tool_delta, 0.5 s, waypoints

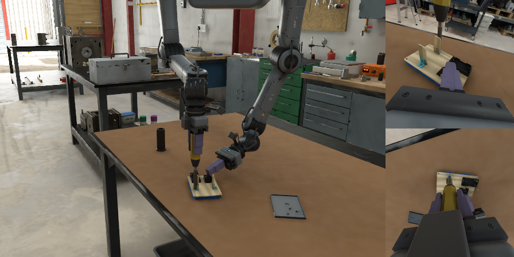R 11 425 1156, 0 100 1, -43 -1 90, 32. L 67 544 1243, -76 35 -55, -58 0 81, 0. Base. Camera 594, 0 29 96, 100 -1 0

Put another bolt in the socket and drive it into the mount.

R502502452500500500468 L498500495500498500500 B500500500
